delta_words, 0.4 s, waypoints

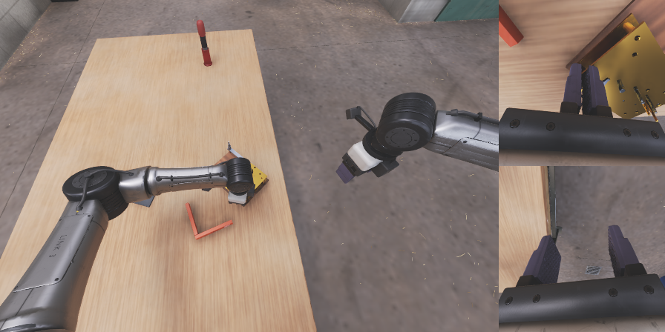R 261 428 217, 0 100 0, 90 0 43, 60. L -33 647 225, -3 100 1, 16 0 99, 6. Base. Head 2 62. Camera 703, 0 88 47, 100 0 0

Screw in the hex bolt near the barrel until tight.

R right 0 tipaway 0 L right 1 up 1 away 6 cw 30 open 6 B500500500 E499500
